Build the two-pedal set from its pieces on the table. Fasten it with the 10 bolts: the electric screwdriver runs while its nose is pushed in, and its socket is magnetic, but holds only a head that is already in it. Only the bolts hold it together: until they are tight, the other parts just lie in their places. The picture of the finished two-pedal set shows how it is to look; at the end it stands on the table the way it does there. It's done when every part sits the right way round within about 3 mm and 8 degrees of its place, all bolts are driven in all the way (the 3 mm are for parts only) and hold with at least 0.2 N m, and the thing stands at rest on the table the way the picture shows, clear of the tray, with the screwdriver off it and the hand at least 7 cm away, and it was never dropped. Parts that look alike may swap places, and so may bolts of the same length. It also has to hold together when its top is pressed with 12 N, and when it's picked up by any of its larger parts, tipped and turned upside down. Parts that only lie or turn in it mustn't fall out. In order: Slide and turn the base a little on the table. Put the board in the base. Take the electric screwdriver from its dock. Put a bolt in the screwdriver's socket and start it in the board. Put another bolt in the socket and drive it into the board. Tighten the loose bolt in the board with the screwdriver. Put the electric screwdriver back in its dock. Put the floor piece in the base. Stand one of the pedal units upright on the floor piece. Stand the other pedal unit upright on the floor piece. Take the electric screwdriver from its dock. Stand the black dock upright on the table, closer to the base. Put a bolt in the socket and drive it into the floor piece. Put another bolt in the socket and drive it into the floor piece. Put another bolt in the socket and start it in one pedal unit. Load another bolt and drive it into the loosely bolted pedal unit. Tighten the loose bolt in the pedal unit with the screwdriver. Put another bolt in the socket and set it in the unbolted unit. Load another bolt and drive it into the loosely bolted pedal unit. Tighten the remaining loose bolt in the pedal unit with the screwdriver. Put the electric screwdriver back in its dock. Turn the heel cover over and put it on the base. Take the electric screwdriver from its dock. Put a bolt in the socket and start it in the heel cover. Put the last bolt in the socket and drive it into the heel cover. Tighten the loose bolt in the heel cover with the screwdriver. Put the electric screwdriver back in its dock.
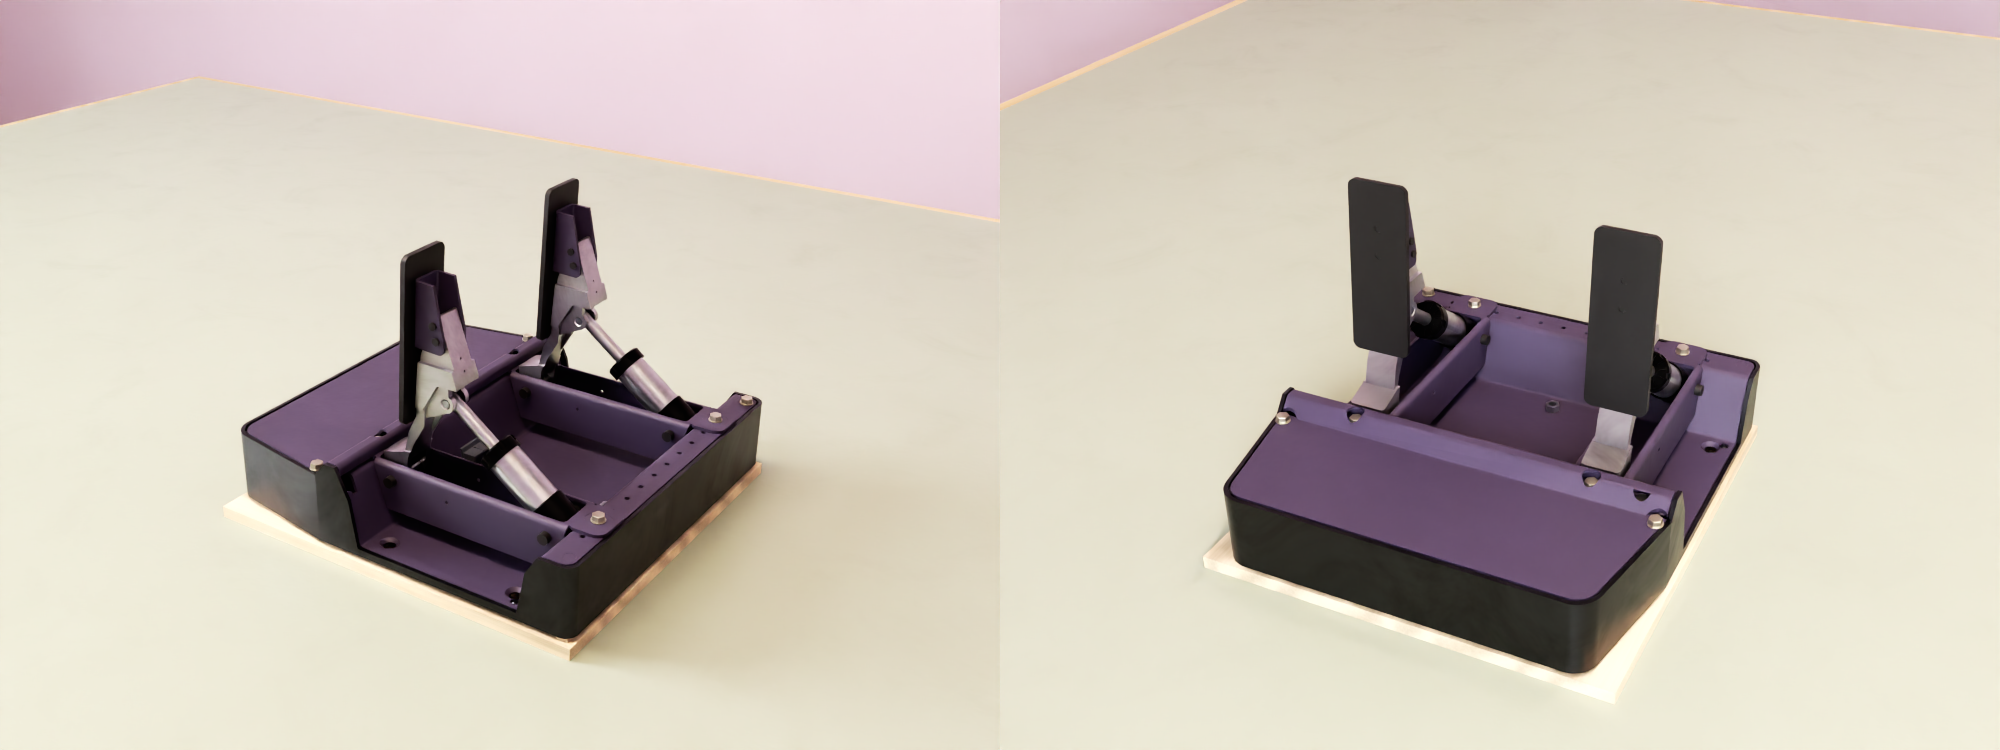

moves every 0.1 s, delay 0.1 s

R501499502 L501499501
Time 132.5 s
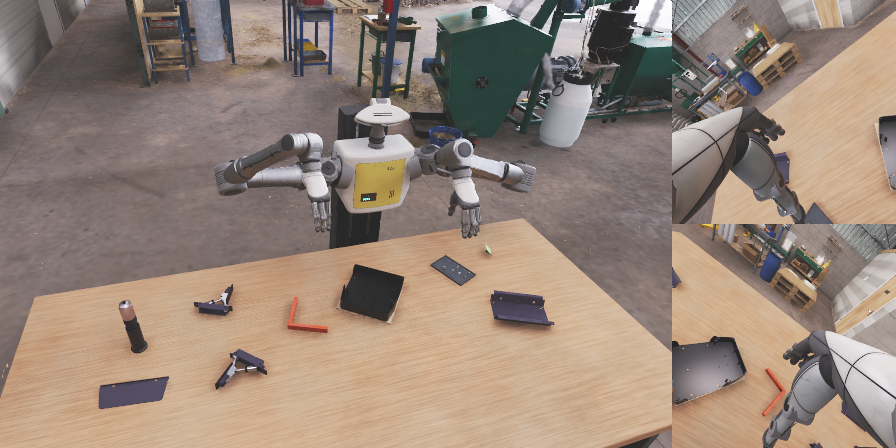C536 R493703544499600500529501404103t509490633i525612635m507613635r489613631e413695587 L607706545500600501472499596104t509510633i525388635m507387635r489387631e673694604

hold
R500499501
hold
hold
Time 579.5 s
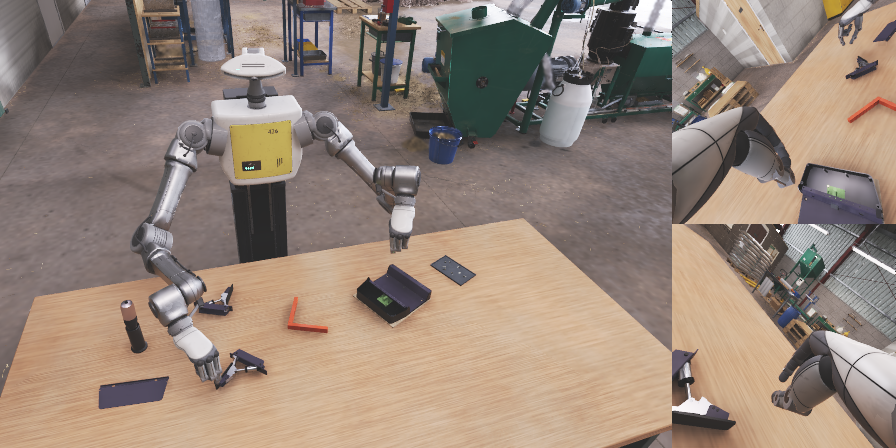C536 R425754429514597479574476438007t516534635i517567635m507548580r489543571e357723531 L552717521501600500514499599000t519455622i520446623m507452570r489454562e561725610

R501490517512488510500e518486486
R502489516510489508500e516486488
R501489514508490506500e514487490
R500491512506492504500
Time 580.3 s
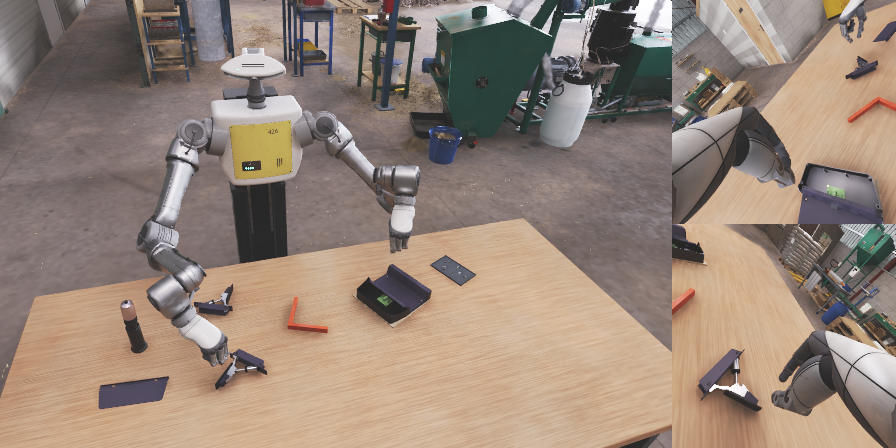C536 R425749439500600501589500455007t516534635i517567635m507548580r489543571e365716525 L552717521501600500514500599000t519455622i520446623m507452570r489454562e561725610

R499499501
hold
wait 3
R499501501
R499507501
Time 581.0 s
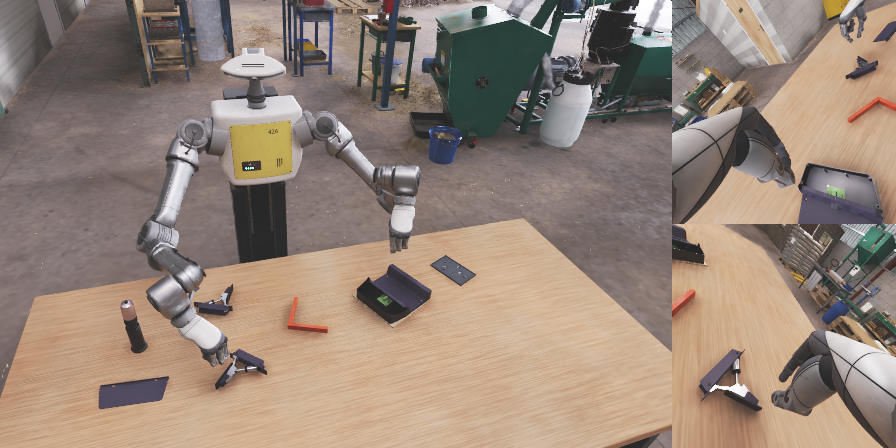C536 R425748439500600501589500455007t516534635i517567635m507548580r489543571e365716524 L552717521501600500514500599000t519455622i520446623m507452570r489454562e561725610

R500515501t500497500i500503500
R500526501t499494500i499506500
R499534502t498491500i499509500
R499536502t499492500i500508500
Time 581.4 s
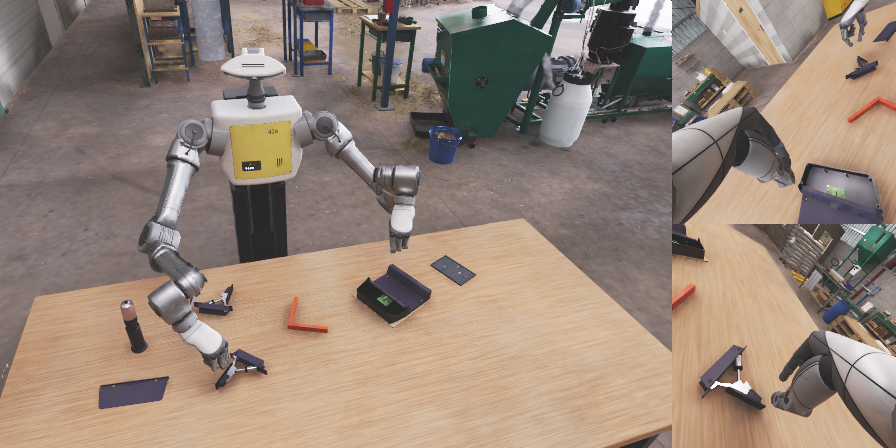C536 R426755439500600502589501455011t515531634i517570635m507548580r489543571e366718525 L552717521501600500514500599000t519455622i520446623m507452570r489454562e561725610

R499532502i500505500
R499521502
R499512502
R499504501499500500500
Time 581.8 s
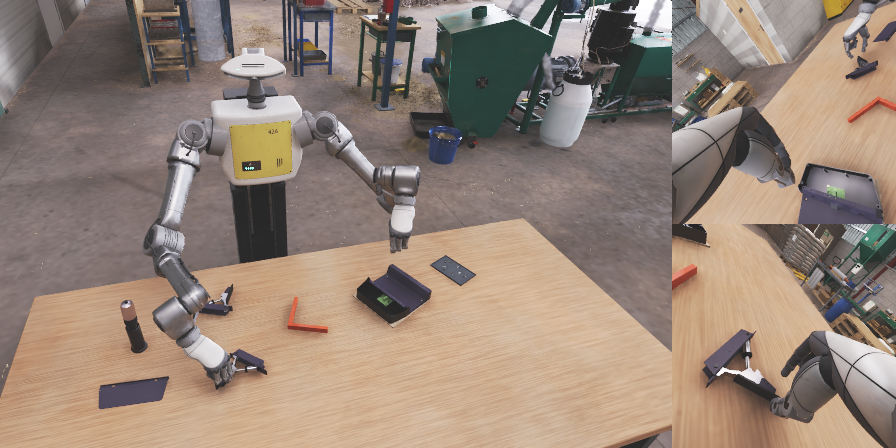C536 R425769439500600502589501455022t514524634i516577635m507548580r489543571e368722528 L552717521501600500514500599000t519455622i520446623m507452570r489454562e561725610

hold
R499499501
hold
hold
hold
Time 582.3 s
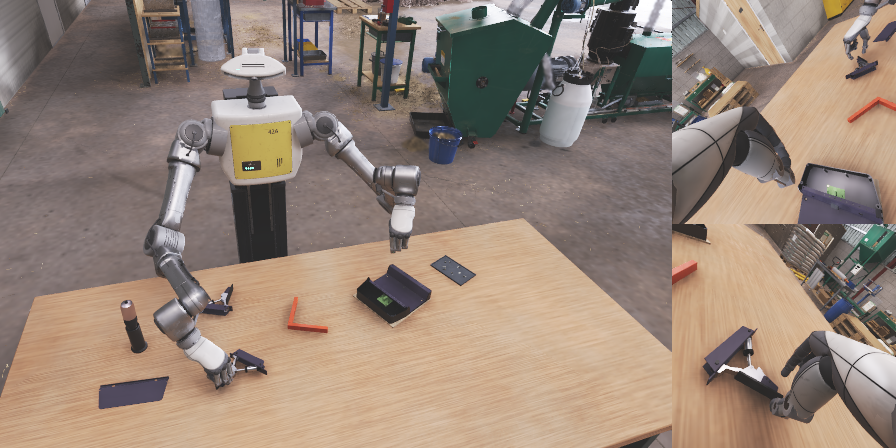C536 R425770439500600501589500455022t514524634i516577635m507548580r489543571e368722528 L552717521501600500514500599000t519455622i520446623m507452570r489454562e561725610

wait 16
R499500501
R499503502
R500508502
R500512503
R500512503
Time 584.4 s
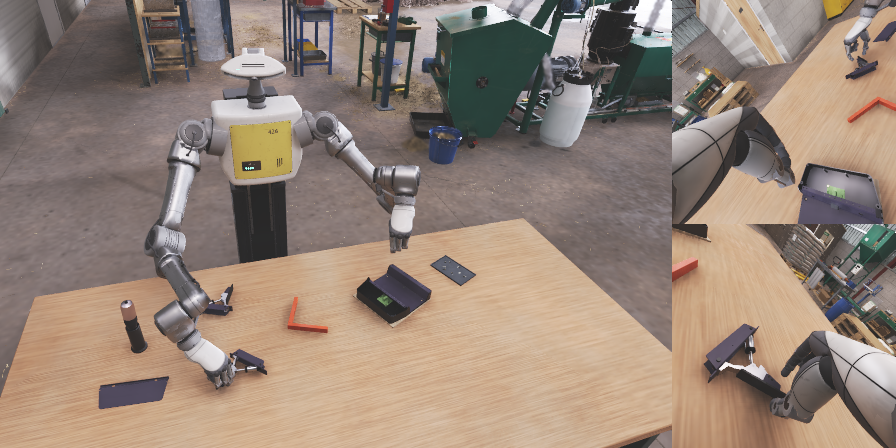C536 R425772440500600501589500455022t514524634i516577635m507548580r489543571e368722528 L552717521501600500514500599000t519455622i520446623m507452570r489454562e561725610

R500510503
R500506502
R500502502
hold
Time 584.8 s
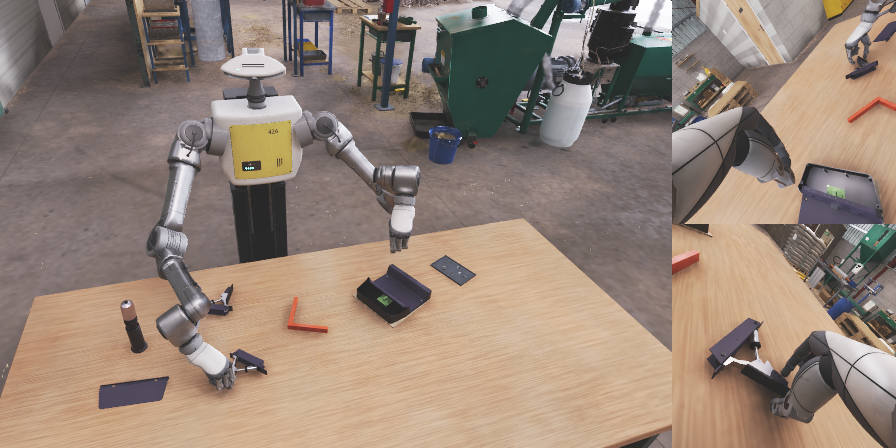C536 R425776440500600501589500455022t514524634i516577635m507548580r489543571e369724529 L552717521501600500514500599000t519455622i520446623m507452570r489454562e561725610

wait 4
Rt501503500
Rt501506500i500496500
Rt501507500
Rt501506500i500496500
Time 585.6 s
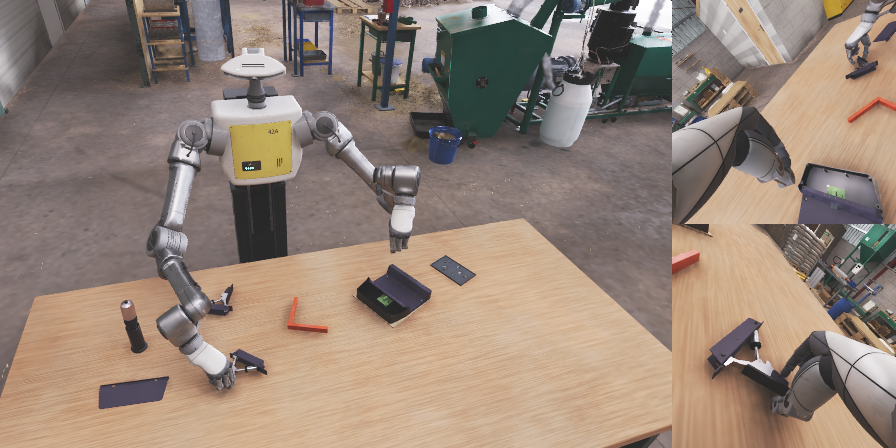C536 R425776440500600501589500455016t515529634i516575635m507548580r489543571e369724529 L552717521501600500514500599000t519455622i520446623m507452570r489454562e561725610

Rt501505500i500496500
Rt501504500i500496500
Rt501504500i500495500
Rt501504500i500495500
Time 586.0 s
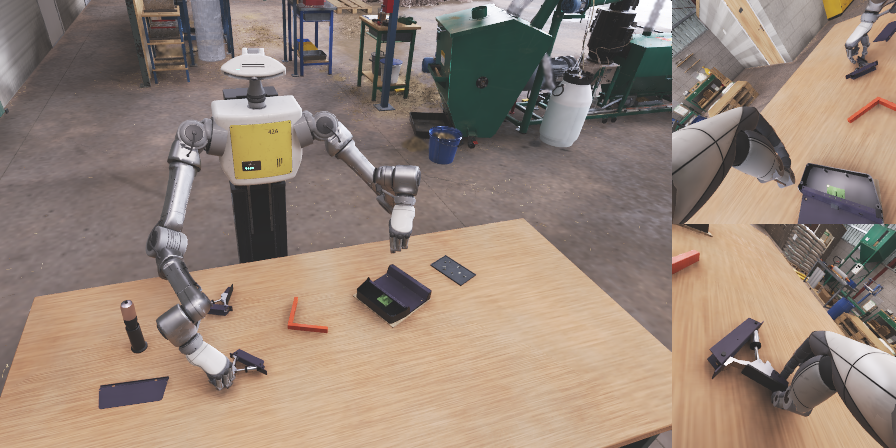C536 R425776440500600501589500455008t516535634i516570635m507548580r489543571e369724529 L552717521501600500514500599000t519455622i520446623m507452570r489454562e561725610

Rt500504500i500495500
Rt501504500i501495500
Rt500500499i501495500
Rt500499500i501495500
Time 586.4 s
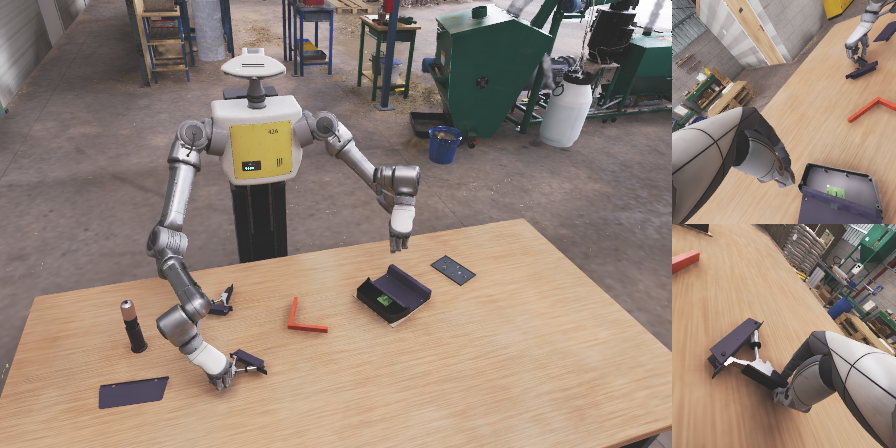C536 R425776440500600501589500455002t516538635i517565636m507548580r489543571e369724529 L552717521501600500514500599000t519455622i520446623m507452570r489454562e561725610

Rt500503499i500498499
Rt501512497i501490496m500499498r500501498
Rt502520494i503483493m500500496r500500497
Rt502522492i503481492r500500497
Rt502521492m500500497r500500497
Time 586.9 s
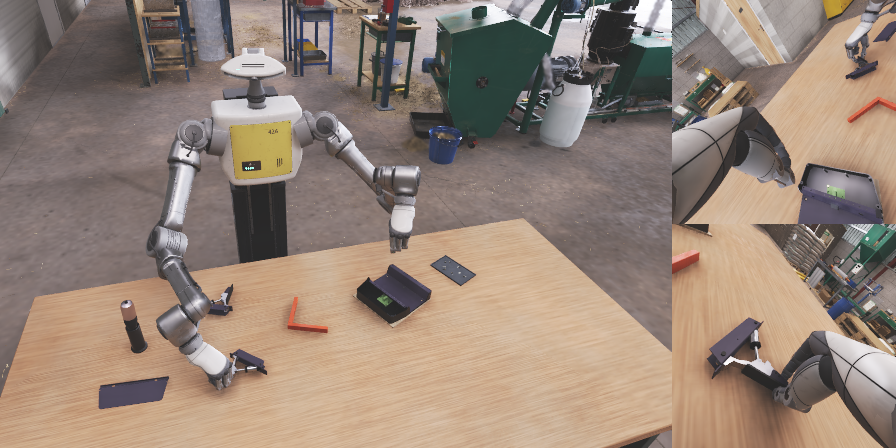C536 R425776440500600501589500455000t517540634i517562635m507548576r489543569e369724529 L552717521501600500514500599000t519455622i520446623m507452570r489454562e561725610

Rt502520492m500500497r500500497
Rt501520493m500500497r500500497
Rt501520493m500500497r500501497
Rt501520493m500500497r500501497
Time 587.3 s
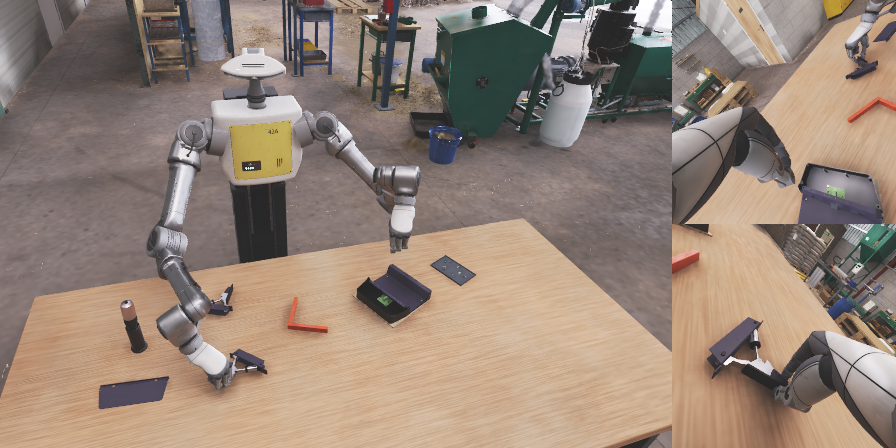C536 R425776440500600501589500455000t517540634i517562635m507548573r489544565e369724529 L552717521501600500514500599000t519455622i520446623m507452570r489454562e561725610

Rt501520492m500500497r500501497
Rt501520492m500500497r500501497
Rt501520492m500500497
Rt501520492m500501498r500501498
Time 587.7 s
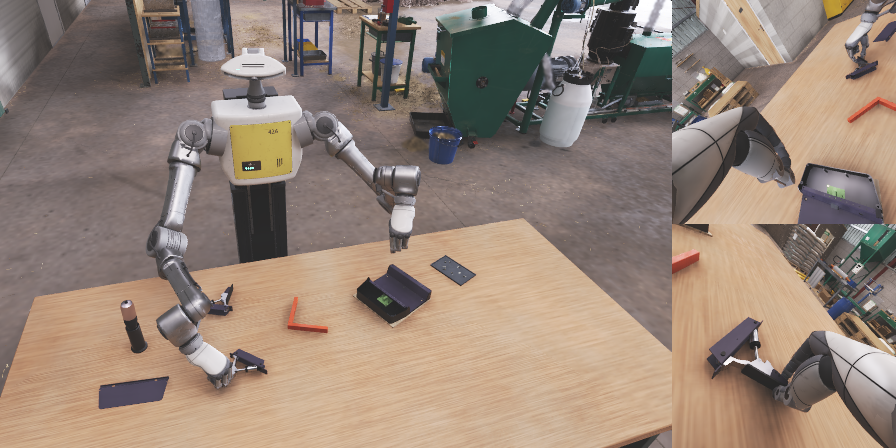C536 R425776440500600501589501455000t517540634i517562635m507548570r489545561e369724529 L552717521501600500514500599000t519455622i520446623m507452570r489454562e561725610

Rt501520492r500501499
Rt501520492
Rt501520492
Rt501520492
Rt501520492
Rt501520492
Rt501520492
Rt501520492
Rt501520492
Rt500520492
Rt500520492
Rt500520492
Rt500520492
Rt500520492
Rt500520492
Rt500520492
Rt500520492
Rt500520492
R500496502499499500500t500520492
R501491503497499501500t500520492i503482493
R502484507493499503500t500520492
